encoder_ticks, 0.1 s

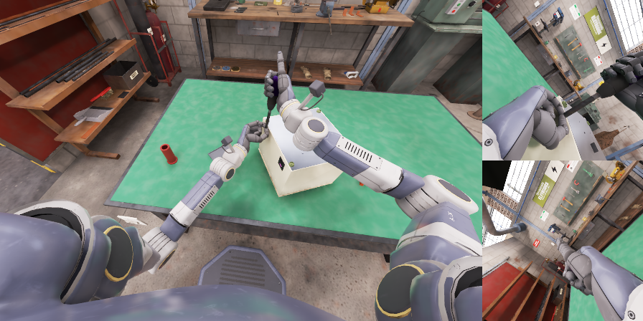R joints 38 68 -85 102 157 29 -1, 591 22 1132, 35 93 13, 93 -37 7, 0, tips 66 95 80, 22 35 70, 6 30 61, -11 28 55, -28 42 72. L joints 30 15 -59 91 20 -4 86, 568 -38 951, 38 -92 10, -93 -38 1, 0, tips 17 -40 106, 19 -53 108, 7 -44 65, -10 -42 58, -21 -41 53. Torso joints 527. Base. Camera 105 9 1377, 57 7 -82, 13 -99 0
2476,2820,1076,3204,3834,2382,2032,0,66,95,80,22,35,70,6,30,61,-11,28,55,-28,42,72,2385,2219,1380,3078,2277,2006,3031,0,17,-40,106,19,-53,108,7,-44,65,-10,-42,58,-21,-41,53,527,0,0,2048

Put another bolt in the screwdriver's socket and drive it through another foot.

2470,2818,1079,3195,3828,2377,2033,0,65,96,79,22,36,67,6,33,58,-12,29,53,-28,41,71,2380,2220,1386,3079,2276,2005,3032,0,18,-43,105,20,-50,106,7,-44,65,-10,-42,58,-21,-41,53,526,0,0,2048
